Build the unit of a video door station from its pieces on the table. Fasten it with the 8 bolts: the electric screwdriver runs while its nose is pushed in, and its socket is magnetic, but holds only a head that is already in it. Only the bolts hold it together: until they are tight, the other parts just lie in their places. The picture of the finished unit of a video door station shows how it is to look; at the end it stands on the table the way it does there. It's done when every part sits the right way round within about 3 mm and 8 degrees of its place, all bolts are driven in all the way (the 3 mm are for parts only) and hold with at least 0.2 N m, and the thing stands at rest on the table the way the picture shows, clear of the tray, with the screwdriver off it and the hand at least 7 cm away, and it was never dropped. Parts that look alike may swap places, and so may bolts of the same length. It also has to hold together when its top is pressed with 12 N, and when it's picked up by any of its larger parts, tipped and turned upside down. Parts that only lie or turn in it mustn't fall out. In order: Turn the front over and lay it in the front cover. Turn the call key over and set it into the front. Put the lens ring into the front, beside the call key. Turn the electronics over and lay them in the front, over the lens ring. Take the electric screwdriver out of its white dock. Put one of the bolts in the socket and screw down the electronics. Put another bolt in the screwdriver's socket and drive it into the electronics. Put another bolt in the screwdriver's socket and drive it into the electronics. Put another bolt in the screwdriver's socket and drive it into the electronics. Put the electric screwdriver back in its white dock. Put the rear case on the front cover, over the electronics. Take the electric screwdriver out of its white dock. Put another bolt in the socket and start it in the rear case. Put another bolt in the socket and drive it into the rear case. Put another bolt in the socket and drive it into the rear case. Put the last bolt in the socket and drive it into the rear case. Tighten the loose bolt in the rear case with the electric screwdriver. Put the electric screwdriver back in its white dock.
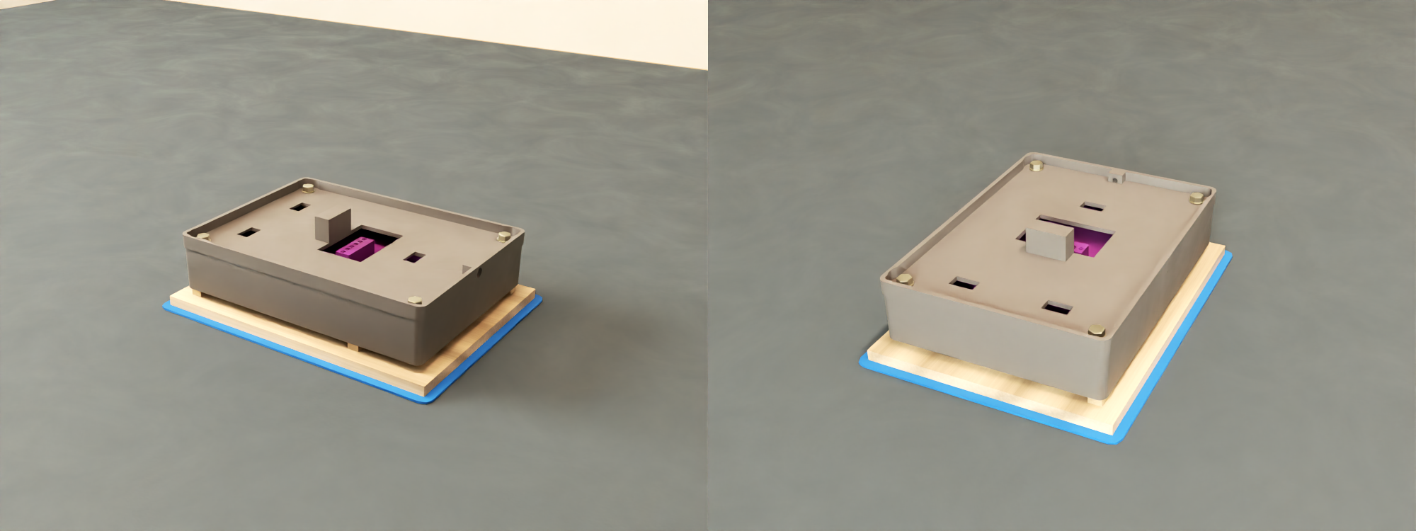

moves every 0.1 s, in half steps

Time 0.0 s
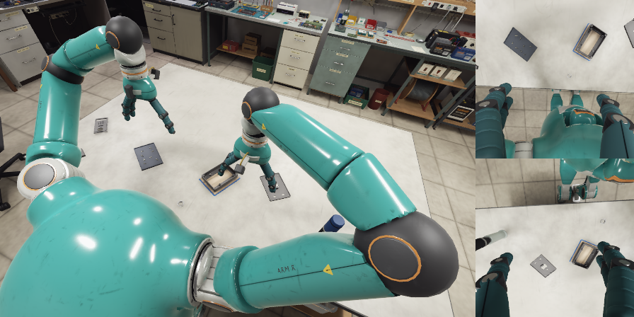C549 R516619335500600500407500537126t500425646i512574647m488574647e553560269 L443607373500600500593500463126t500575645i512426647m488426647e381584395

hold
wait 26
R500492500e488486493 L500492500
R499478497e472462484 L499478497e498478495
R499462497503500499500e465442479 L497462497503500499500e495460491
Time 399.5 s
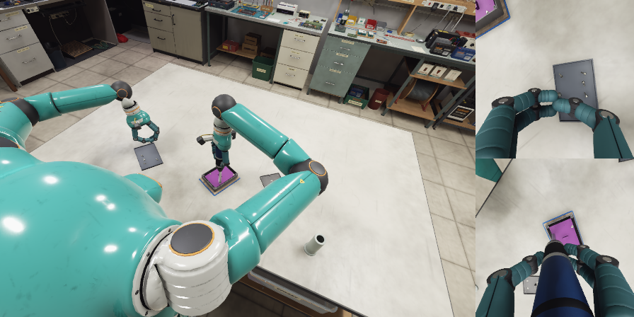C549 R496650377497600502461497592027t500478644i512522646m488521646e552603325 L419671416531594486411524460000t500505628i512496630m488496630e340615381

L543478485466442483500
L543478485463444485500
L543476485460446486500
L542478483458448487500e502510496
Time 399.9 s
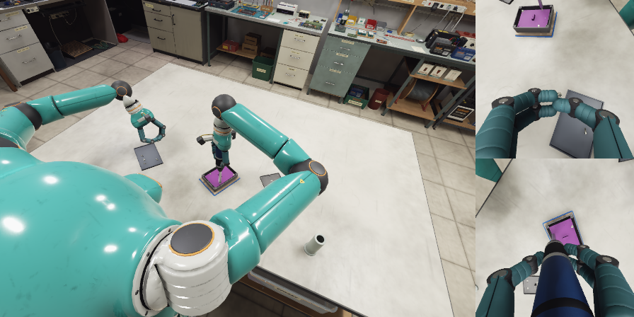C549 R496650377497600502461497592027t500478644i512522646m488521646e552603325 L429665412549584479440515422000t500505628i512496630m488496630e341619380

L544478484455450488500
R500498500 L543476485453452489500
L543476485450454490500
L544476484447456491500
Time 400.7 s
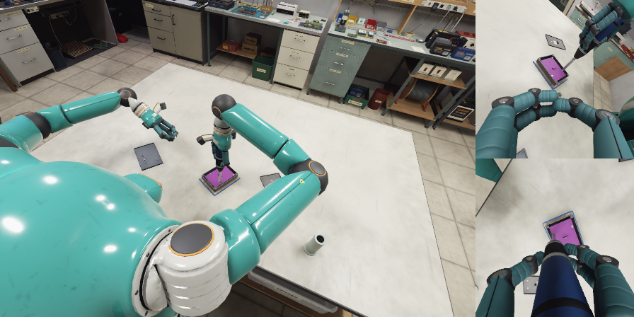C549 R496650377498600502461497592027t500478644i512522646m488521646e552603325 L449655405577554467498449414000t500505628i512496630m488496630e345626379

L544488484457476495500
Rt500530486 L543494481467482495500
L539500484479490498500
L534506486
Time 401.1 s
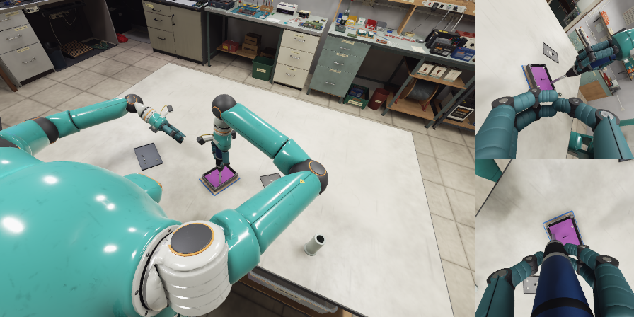C549 R496650377498600502461497592027t500478644i512522646m488521646e552603325 L458653402583543465508429430000t500505628i512496630m488496630e349630379

L526506489498498499500
L518504492
L509502495e503496503
hold
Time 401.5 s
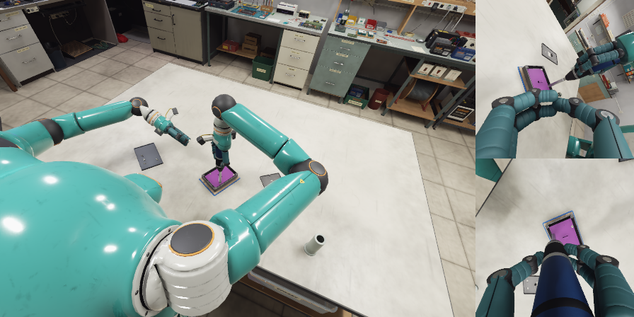C549 R496650377498600502461497592027t500477644i512522646m488521646e552603325 L463654400584543466508428431000t500505628i512496630m488496630e351631379

L500500500
hold
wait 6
R500498500
R500502500
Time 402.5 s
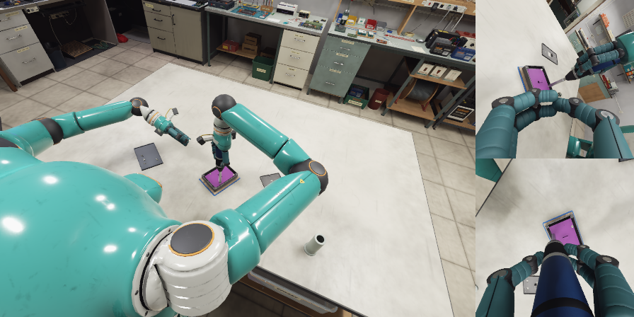C549 R496650377498600502461497592027t500478644i512522646m488521646e552603325 L463654400584543466508428431000t500505628i512496630m488496630e351631379

R500504500
hold
hold
hold
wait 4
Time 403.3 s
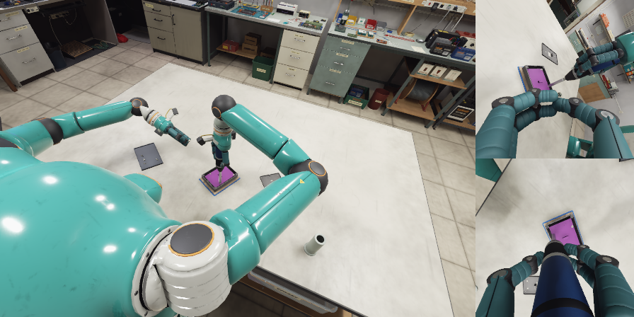C549 R496650377498600502461497592027t500478644i512522646m488521646e552603325 L463654400584543466508428431000t500505628i512496630m488496630e351631379

hold
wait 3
R500496500
R500492500
hold
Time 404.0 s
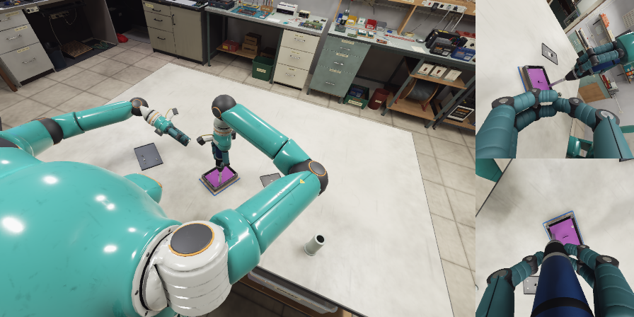C549 R496650377498600502461497592027t500477644i512522646m488521646e552603325 L463654400584543466508428431000t500505628i512496630m488496630e351631379

hold
R498496499
hold
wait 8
R500500500
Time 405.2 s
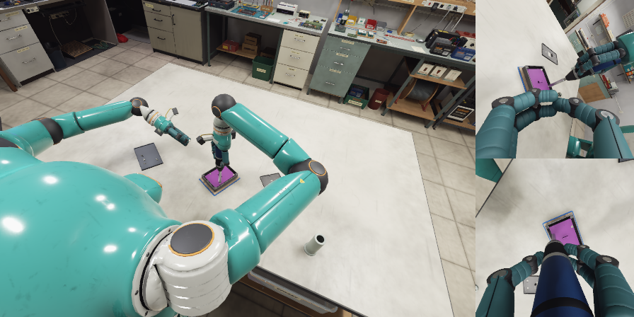C549 R496649377498600502461497592027t500477644i512522646m488521646e552603325 L463654400584543466508428431000t500505628i512496630m488496630e351631379

R500504500
R501506498
hold
hold
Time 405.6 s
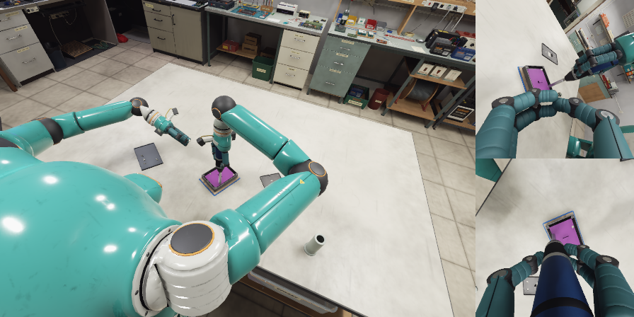C549 R496651377497600502461497592027t500477644i512522646m488521646e552604325 L463654400584543466508428431000t500505628i512496630m488496630e351631379

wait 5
R500502500
R497510501
R497514501
R500516500
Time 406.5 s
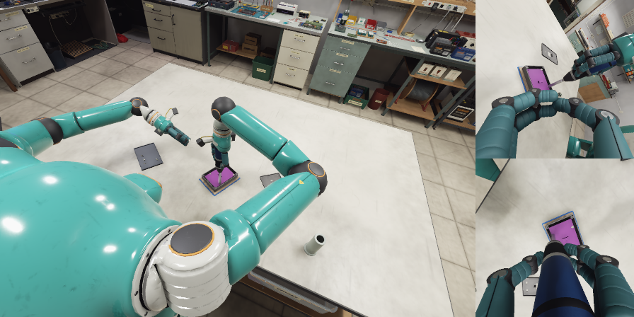C549 R496652377498600502461497592027t500478644i512521646m488521646e551604325 L463654400584543466508428431000t500505628i512496630m488496630e351631379

hold
R501510498
hold
hold
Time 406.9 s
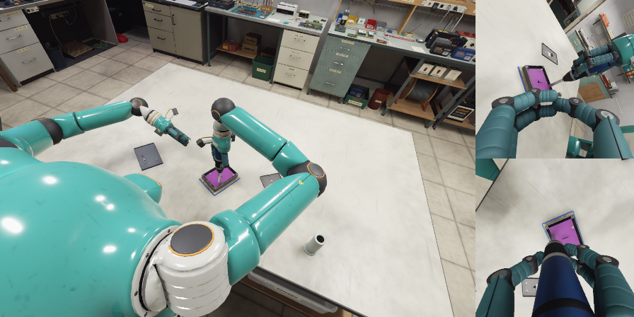C549 R496653377498600502461497592027t500478644i512521646m488521646e551605325 L463654400584543466508428431000t500505628i512496630m488496630e351631379

hold
R501512498
R500510500
R501508498
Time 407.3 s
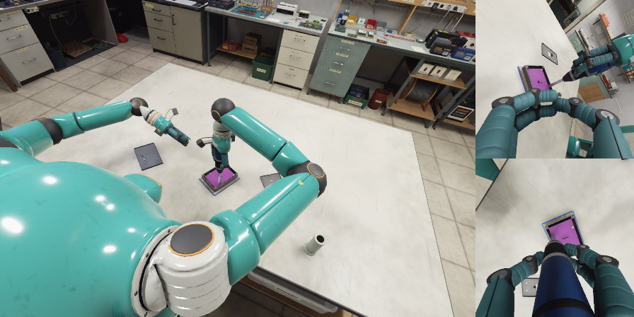C549 R496653377498600502461497592027t500477644i512521646m488521646e551605325 L463654400584543466508428431000t500505628i512496630m488496630e351631379

hold
hold
hold
hold
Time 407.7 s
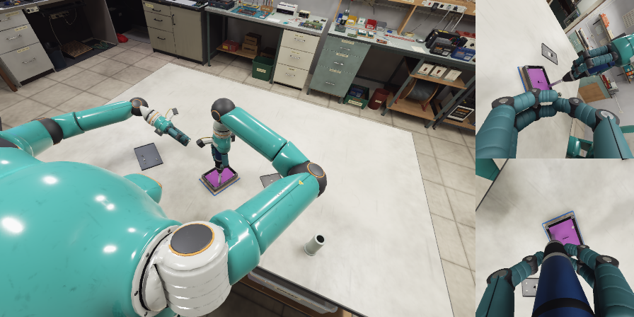C549 R496653377498600502461497592027t500478644i512521646m488521646e551605325 L463654400584543466508428431000t500505628i512496630m488496630e351631379

hold
hold
hold
hold
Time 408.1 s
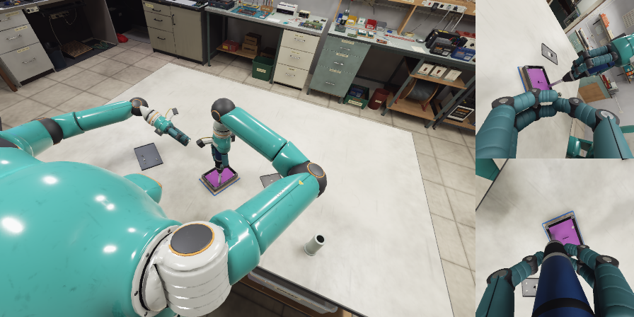C549 R496653377498600502461497592027t500478644i512521646m488521646e551605325 L463654400584543466508428431000t500505628i512496630m488496630e351631379

hold
hold
hold
R500508500
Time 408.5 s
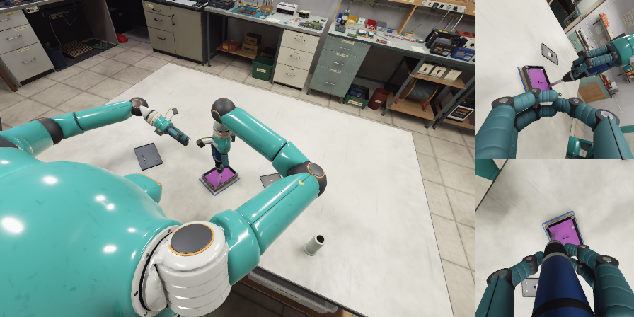C549 R496653377498600502461497592027t500478644i512521646m488521646e551605325 L463654400584543466508428431000t500505628i512496630m488496630e351631379

hold
R501508498
hold
hold
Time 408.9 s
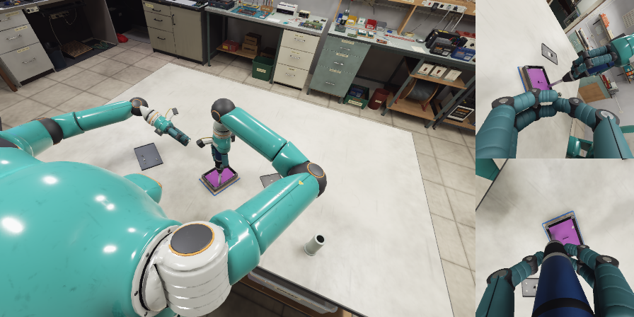C549 R496653377498600502461497592027t500478644i512521646m488521646e551605325 L463654400584543466508428431000t500505628i512496630m488496630e351631379

hold
R500508500
hold
R501508498
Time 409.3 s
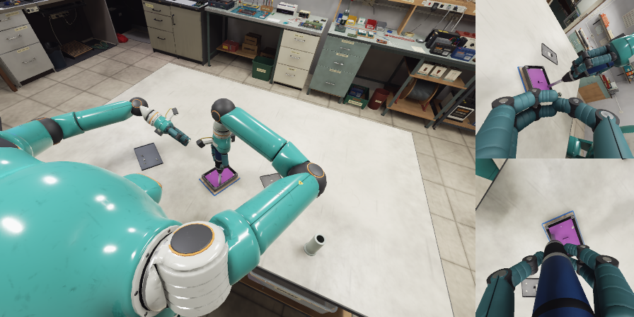C549 R496653377498600502461497592027t500477644i512521646m488521646e551605325 L463654400584543466508428431000t500505628i512496630m488496630e351631379

R501508498
hold
hold
hold
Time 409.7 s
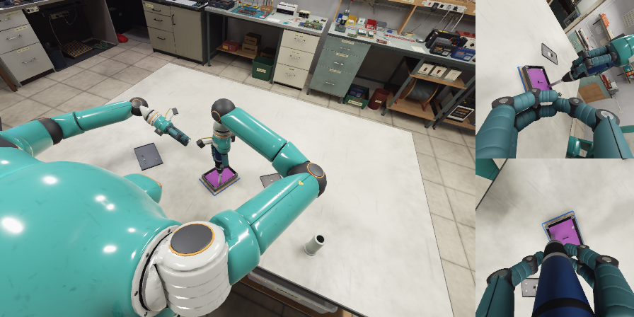C549 R496653377498600502461497592027t500477644i512521646m488521646e551605325 L463654400584543466508428431000t500505628i512496630m488496630e351631379

hold
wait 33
R500504500i500475489
R500492500
R498474504501496503500
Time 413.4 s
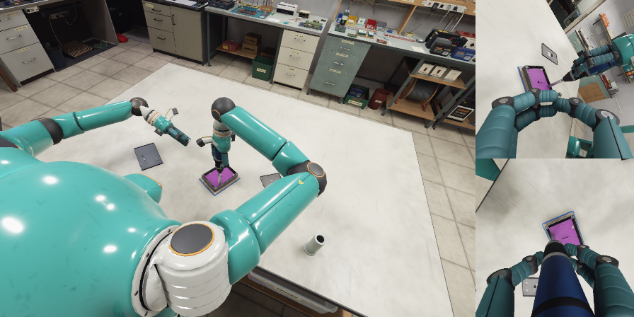C549 R496652377497600502461497592027t500477644i512521646m488521646e551605325 L463654400584543466508428431000t500505628i512496630m488496630e351631379

R495450513505492509500
R491422522509488515500
R487416531512480522500
R483414541516474528500
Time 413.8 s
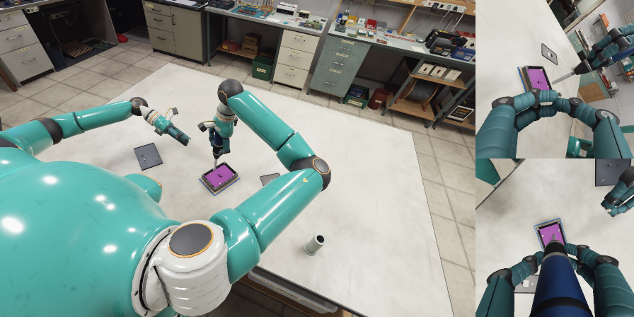C549 R493636383483598509451484586027t500477644i512521646m488521646e552600326 L463654400584543466508428431000t500505628i512496630m488496630e351631379

R483414547519472532500
R480420548519472532500 Lt500498499i500502499m500502499
R473434543518478525500 Lm500501499
R467452536515484517500 Lm500502499
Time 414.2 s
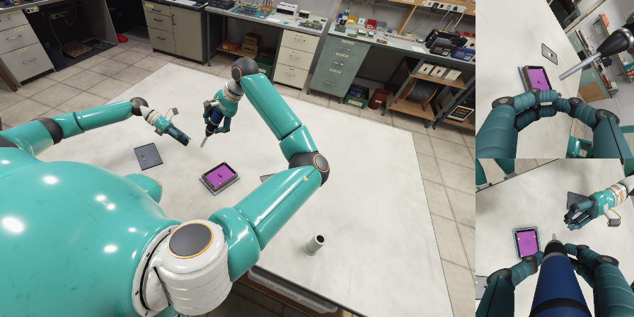C549 R487620393461591516442463572027t500477644i512521646m488521646e551597328 L463654400584543466508428431000t500505628i512496630m488496630e351631379

R467470527509490510500 Lt500497499
R469484517504496506500 Li500502499m500503499
R478494510 Lt500497498i500503499
R487498505m500476490 Lt500497498
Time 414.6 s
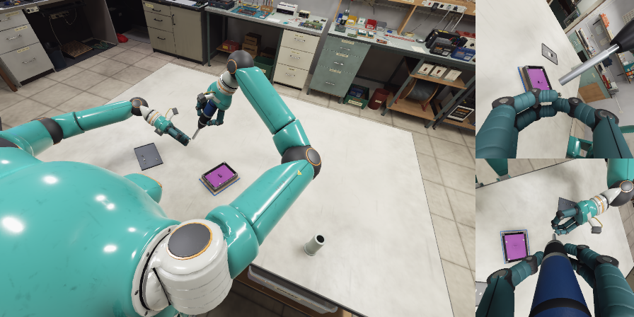C549 R481617397457589517441458569027t500477645i512521646m488521646e547597332 L463654400584543466508428431000t500505628i512496630m488497630e351631379

R495498502
hold
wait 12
R498498499 L500500500499500497500
R494498498 L498502499495500487500
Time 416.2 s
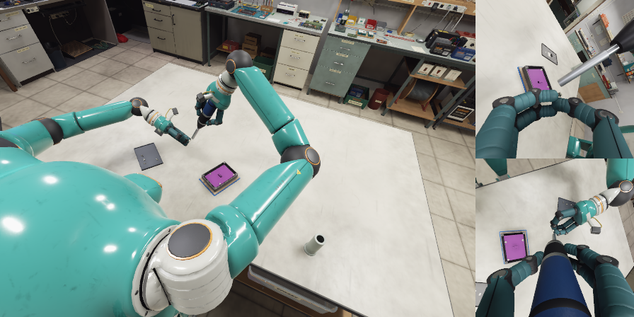C549 R481617397458589517441458569027t500477645i512521646m488521646e546597332 L463654400584542466508428431000t500505628i512496630m488497630e351631379

R492498494 L498504499490500476500
R488498493 L498504499488500471500
R488498493 L500502500487500469500
R490498494 L500504500487500469500
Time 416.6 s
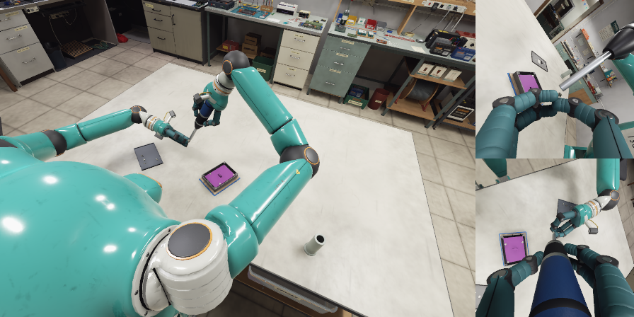C549 R479617396458589517441458569027t500477645i512521646m488521646e546597332 L463654400590521463492422437000t500505628i512496630m488497630e353641373

R493498495 L500504500491500475500
R497498497 L500500500495500487500
hold
R500498500
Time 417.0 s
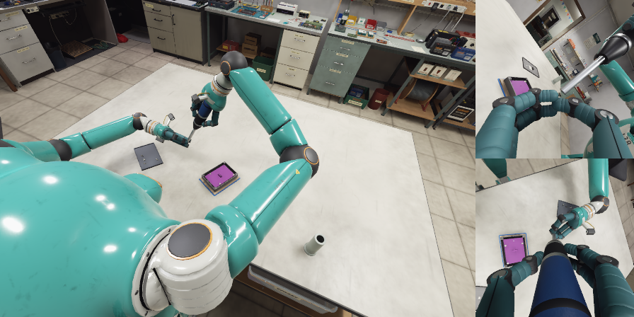C549 R478617395458589517441458569027t500477645i512521646m488521646e546597332 L463654400592509462483421441000t500505628i512496630m488497630e355646370

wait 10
R501500498
R499502497
hold
R500502500t500531485 L500500500501500503500
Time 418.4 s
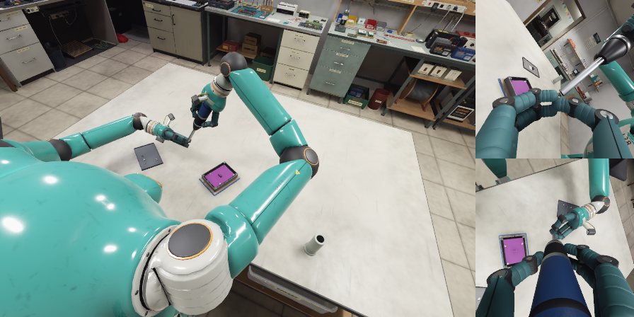C549 R478618395458589517441458569027t500477645i512521646m488521646e546598332 L463654400592509462483421441000t500505628i512496630m488497630e355646370

L500498500505500513500
L500496500510500524500
L501494498513500527500
L501496498512500529500
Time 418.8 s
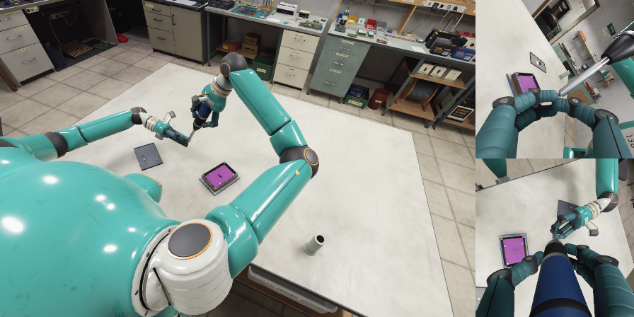C549 R478618395458589517441458569027t500477644i512521646m488521646e546598332 L463654400590524463495423436000t500505628i512496630m488497630e353640374

L501496498512500529500
R500498500497506501500 L501496498511500526500
R499498497487530505500 L503496499506500516500
R499500497476556510500
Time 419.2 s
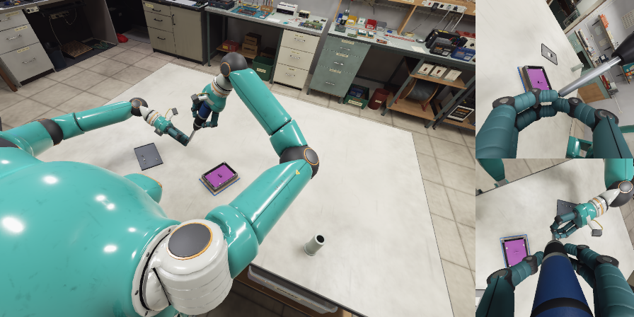C549 R478618395458589518449461576027t500477644i512521646m488521646e546598332 L463654400584543466508428431000t500505628i512496630m488497630e351631379

R501500498471566512500
R501500498470568514500
R498500499470568514500 L500498500
R498500499470568514500e503492499
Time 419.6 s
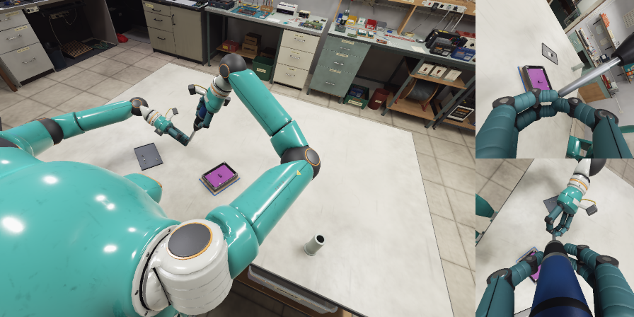C549 R478619394459589519497478597027t500477644i512521646m488521646e546597332 L463654400584543466508428431000t500505628i512496630m488497630e351631379

R498498499471566512500
R500498500472560510500 L500500500t500497498i500503498m500503498
R500498500484536508500
R500498500497506503500
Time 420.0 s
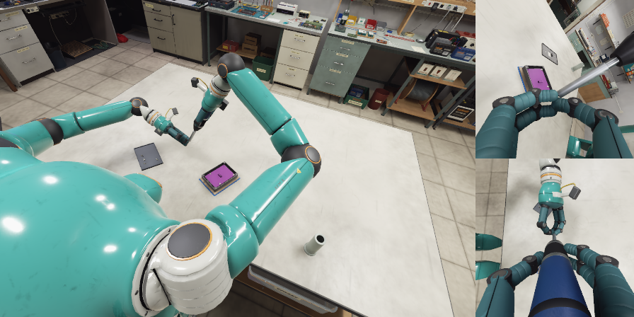C549 R478619395460590519538497593027t500477644i512521646m488521646e546596332 L463654400584543466508428431000t500504628i512496630m488497630e351631379

R501498498513470495500
R500498500526442489500
R500500500531430487500
R500500500529436488500
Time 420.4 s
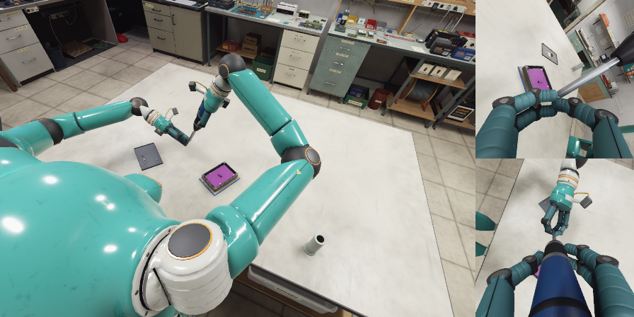C549 R478619395459589519503480598027t500477644i512521646m488521646e546597332 L463654400584543466508428431000t500504628i512496630m488497630e351631379

R500498500516462494500i500475490
R500498500505486498500
R501496498
R503494497
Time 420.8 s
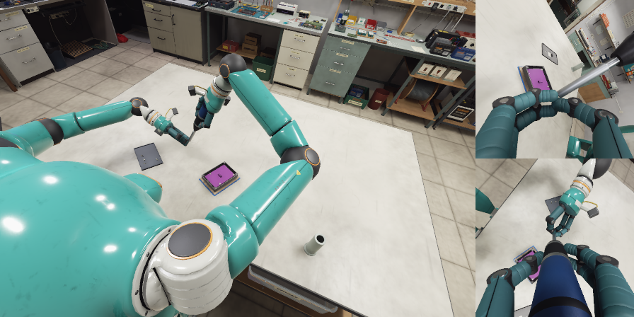C549 R478619395458589519485473595027t500477644i512521646m488521646e546597332 L463654400584543466508428431000t500504628i512496630m488497630e351631379

hold
hold
hold
hold
hold
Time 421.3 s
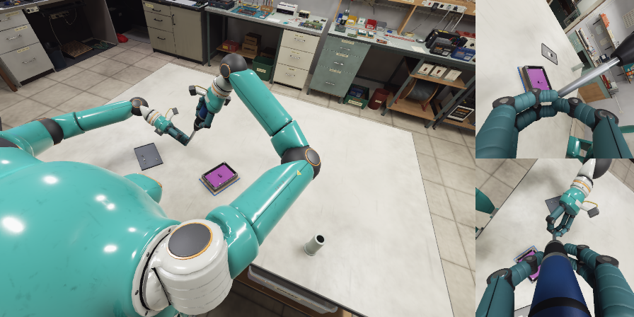C549 R478618394458589519485473595027t500477644i512521646m488521646e546597332 L463654400584543466508428431000t500505628i512496630m488497630e351631379

hold
hold
R500494500
hold
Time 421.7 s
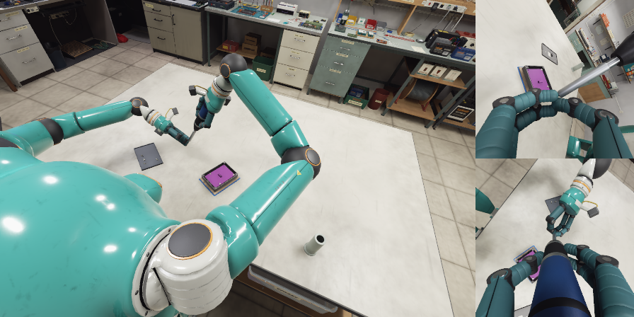C549 R478618394458589519485473595027t500477644i512521646m488521646e546597332 L463654400584543466508428431000t500505628i512496630m488497630e351631379

hold
R501496498
hold
hold
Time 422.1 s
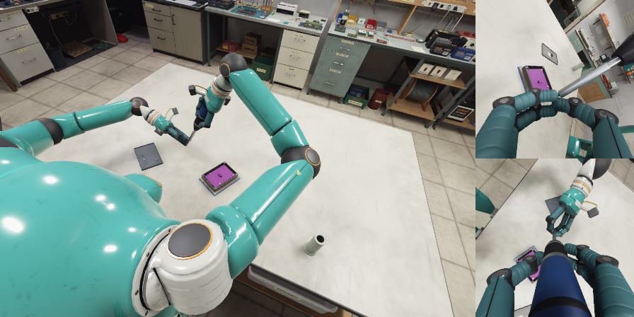C549 R478618394458589519485473595027t500477644i512521646m488521646e546597332 L463654400584543466508428431000t500505628i512496630m488497630e351631379

hold
Lt500498499i500502499m500502499
Lt500502500i500498500m500498500
Lt500506501i500493501m500493501
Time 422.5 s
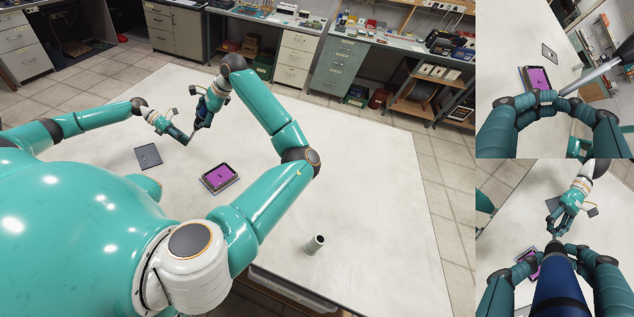C549 R478618394458589519485473595027t500477644i512521646m488521646e546597332 L463654400584543466508428431000t500506628i512495630m488496630e351631379

Lt500508501i500492501m500491501
hold
hold
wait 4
R503496499 L497498501
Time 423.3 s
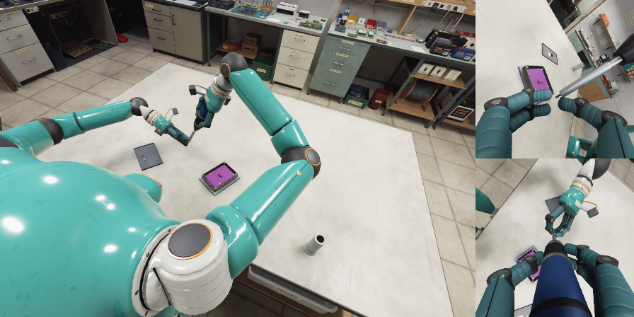C549 R478618394458589519485473595027t500477644i512521646m488521646e546597332 L463654400584543466508428431008t500513629i512488631m488488631e351631379

R505494498 L490494502
R512496496499500497500 L478490506
R522502498499498493500 L465484511504502502500
R533514503498494488500 L451478514512506503500e467468501
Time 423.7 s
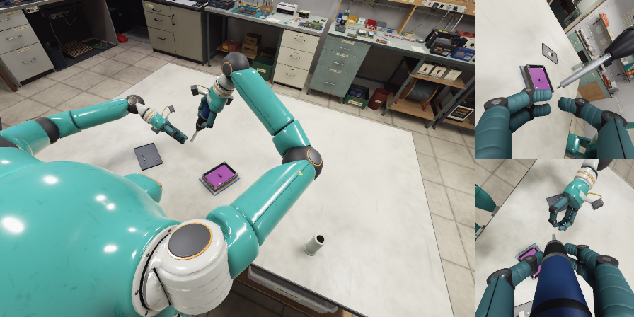C549 R481618394460590518484474595027t500477644i512521646m488521646e547596331 L458652401583543466508429430008t500513629i512488631m488488631e348630379

R540530508495492481500 L437472515524512506500
R544548514492490473500 L425468514537520509500
R545562523492486466500 L412464513549528512500
R543570527491484466500 L405462510557534515500
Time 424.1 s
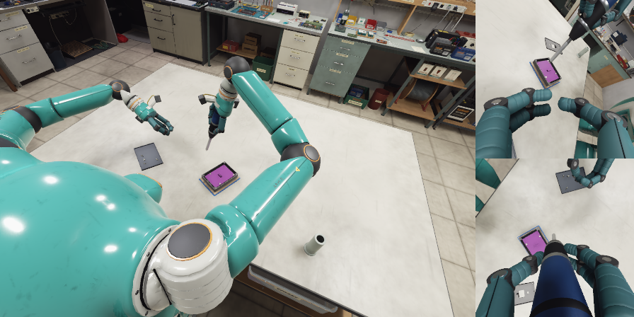C549 R491629397477597511472483595027t500477644i512521646m488521646e545596333 L442645404576557468501450413008t500513629i512488631m488488631e338619378

R539568525489486469500 L406464508558538518500
R533562520491488475500 L406464508554542521500
R524552514495492481500 L405464510550546521500
R514542508496494488500e491506507 L405464510547550522500
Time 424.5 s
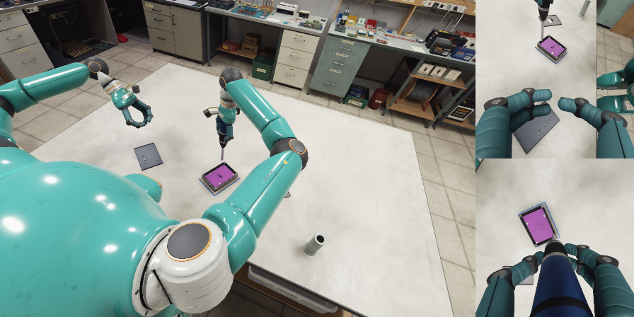C549 R498643402495600503462496592027t500477644i512521646m488521646e540598337 L421638407557579476476488404008t500513629i512488631m488488631e329605376

R506530502 L405464510545552523500
R500520500501500498500 L405462510542554524500
R500512500 L406464508537554526500
R500508500 L404466507534556527500
